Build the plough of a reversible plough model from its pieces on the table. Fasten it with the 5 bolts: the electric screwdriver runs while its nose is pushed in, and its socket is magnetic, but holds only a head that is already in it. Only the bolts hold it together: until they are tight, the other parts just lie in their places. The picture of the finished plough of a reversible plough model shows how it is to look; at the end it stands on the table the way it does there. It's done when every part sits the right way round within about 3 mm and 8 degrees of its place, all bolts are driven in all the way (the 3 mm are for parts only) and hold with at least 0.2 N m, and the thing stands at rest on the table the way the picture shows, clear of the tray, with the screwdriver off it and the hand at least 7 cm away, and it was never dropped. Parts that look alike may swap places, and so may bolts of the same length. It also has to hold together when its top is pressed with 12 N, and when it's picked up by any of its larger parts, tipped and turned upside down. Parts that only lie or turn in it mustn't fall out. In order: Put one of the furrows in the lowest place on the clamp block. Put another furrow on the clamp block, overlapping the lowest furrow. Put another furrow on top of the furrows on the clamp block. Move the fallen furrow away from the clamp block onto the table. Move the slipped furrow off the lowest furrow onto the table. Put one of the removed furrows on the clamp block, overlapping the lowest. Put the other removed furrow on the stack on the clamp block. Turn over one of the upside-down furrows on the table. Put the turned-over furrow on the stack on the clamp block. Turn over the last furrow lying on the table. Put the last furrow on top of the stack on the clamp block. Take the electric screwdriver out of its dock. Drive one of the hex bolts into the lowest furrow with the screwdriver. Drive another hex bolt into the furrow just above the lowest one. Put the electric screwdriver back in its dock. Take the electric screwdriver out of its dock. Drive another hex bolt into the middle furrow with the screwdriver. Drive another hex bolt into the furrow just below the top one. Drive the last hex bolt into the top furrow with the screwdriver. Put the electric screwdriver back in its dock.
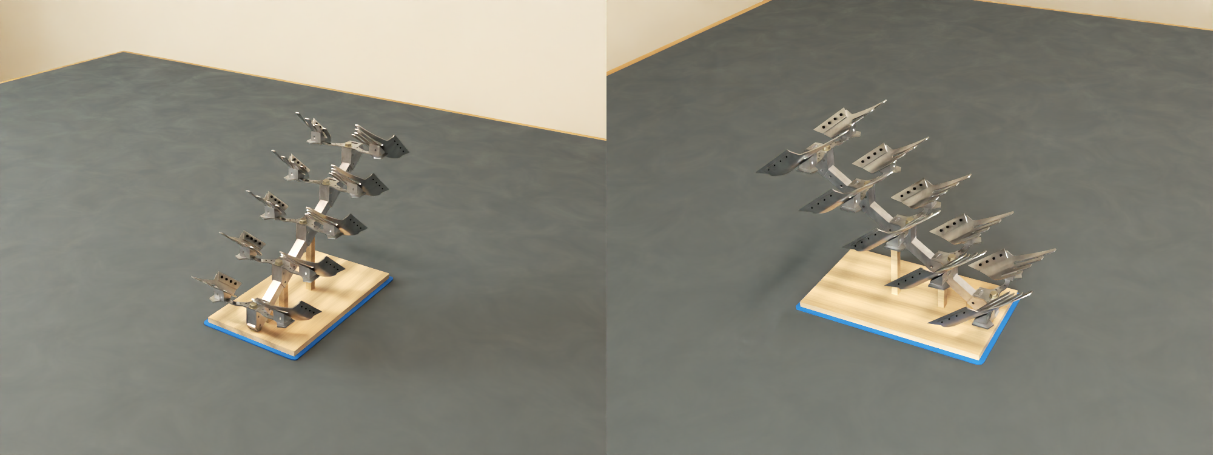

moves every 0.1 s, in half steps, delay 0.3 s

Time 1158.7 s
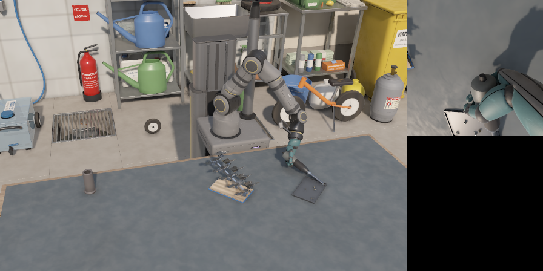C531 R594755621488514402488598516001t513529603i517545604m504541603e555664678

R495496504t501503499
R493492506
R493490504503502497500m500497498
R492488500507504494500
R490488494515506486500
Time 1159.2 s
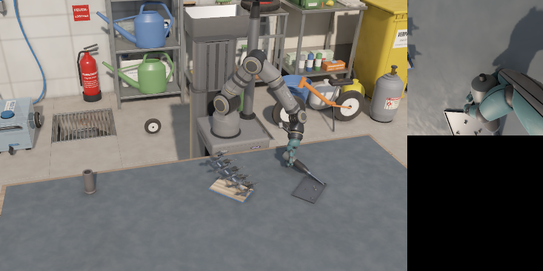C531 R594755621488514402488598516002t513529603i518545604m504542603e555664679

R490492488521508480500
R491494484528510474500m500498499
R493496481530512473500
R493496483527512476500
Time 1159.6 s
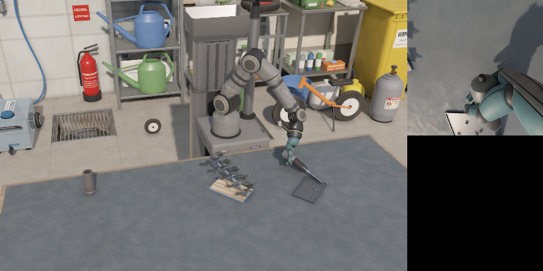C531 R593754622487518402491598519001t513529603i518545604m504542602e553663680

R494496485521508480500
hold
hold
R499498498503502497500
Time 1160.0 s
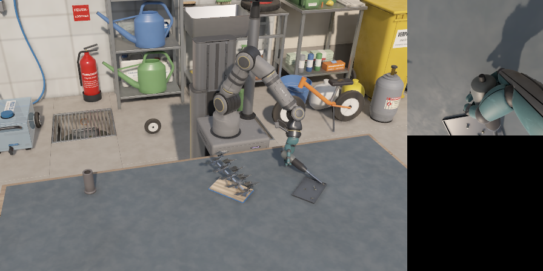C531 R591755620484534407505594533002t513529603i518545604m503542603e548660680

hold
hold
hold
R498498499
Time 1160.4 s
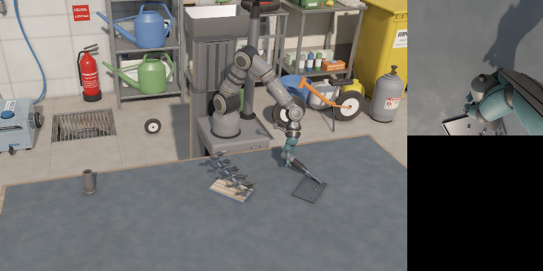C531 R591755619485540409511592538002t513529603i518545604m503542603e546660680

hold
hold
Rm500497499
hold
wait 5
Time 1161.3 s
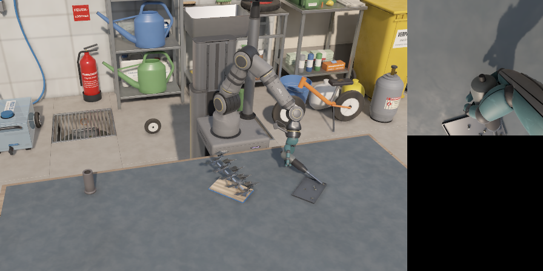C531 R591755619484540410511592539002t513529603i518545604m503542603e546660680

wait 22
R499500502499498498500
R500504506501494498500
R500508508501492496500
R500512508501490496500
R499514504
R499512504501496498500
hold
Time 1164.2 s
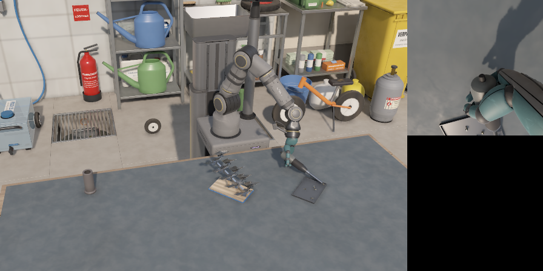C531 R591756620487540409511591539002t513529603i518545604m503542603e546660680

R498502501
hold
hold
hold
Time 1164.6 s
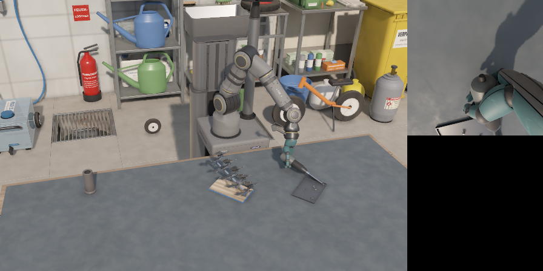C531 R591758620490541409510591540002t513529603i518545604m503542603e546660680

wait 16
R500500500
hold
R498502501
hold
R498500499
hold
hold
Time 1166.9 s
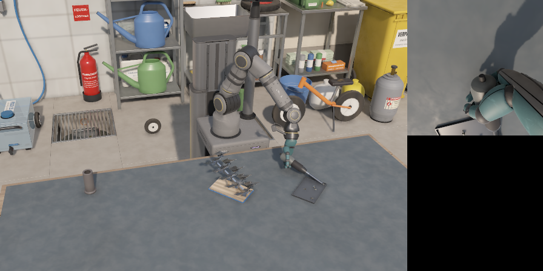C531 R591758620490541409511591540002t513529603i518545604m503542603e546660680

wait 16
R499498498
R501498498
R501496498
R501496498
R501496498
R503498497
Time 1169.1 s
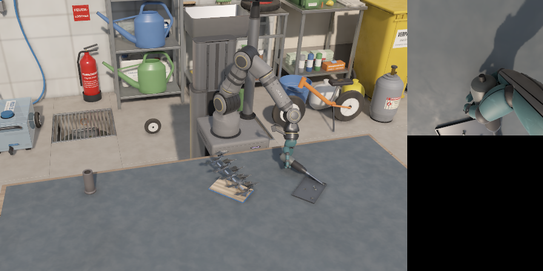C531 R591758620490541409511591540002t513529603i518545604m503542603e546660680

hold
R503498497
R503498497
R503498497
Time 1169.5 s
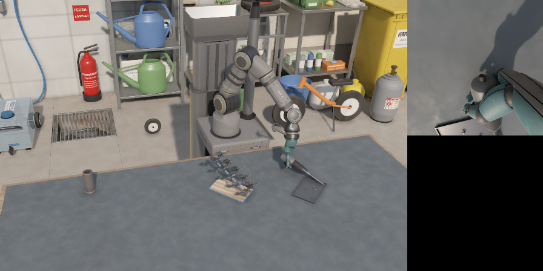C531 R592758620490541409511591540002t513529603i518545604m503542603e546660680

hold
R498498501
hold
hold
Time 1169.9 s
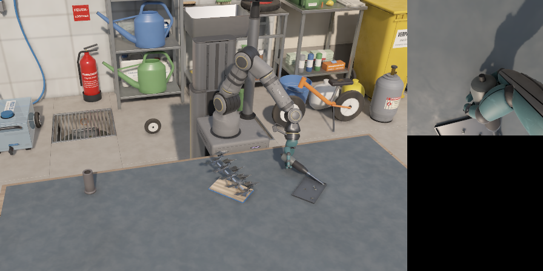C531 R592758619490541409510591540002t513529603i518545604m503542603e547660679

hold
R499498498
hold
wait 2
R498498501t500502500
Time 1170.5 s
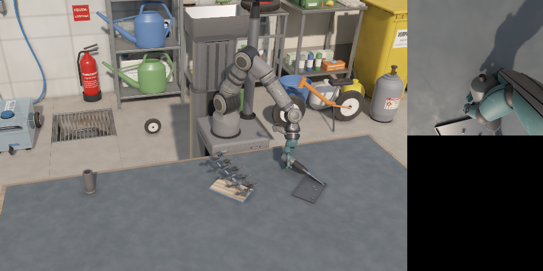C531 R592758619490541409510591540002t513529603i518545604m503542603e547660679

R495498504
R493496504
R491492505
R492488500507502494500t501503499
R493486496514506490500
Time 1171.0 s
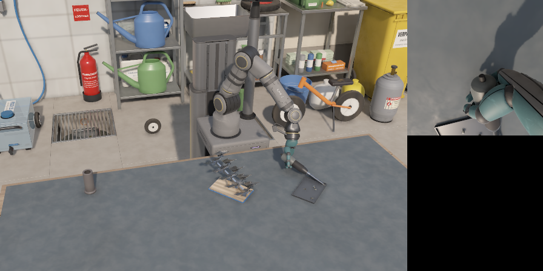C531 R592758620490541409510591540002t513529603i518545604m503542603e547660680

R492488488522510483500
R493494483531512477500
R492496479536514473500
R492498477536514471500
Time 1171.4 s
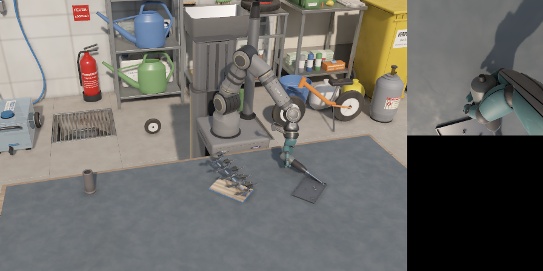C531 R591757620490543411513590542002t513529603i518545604m503542603e545659681

R492498479532514472500
R495498483525510478500
R497496488517506485500
hold
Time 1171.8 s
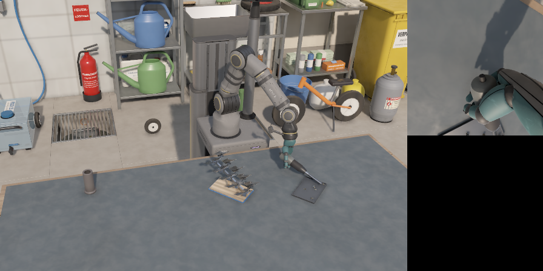C531 R590757618490560420526579556002t513529603i518545604m503542603e542659679

hold
hold
hold
hold
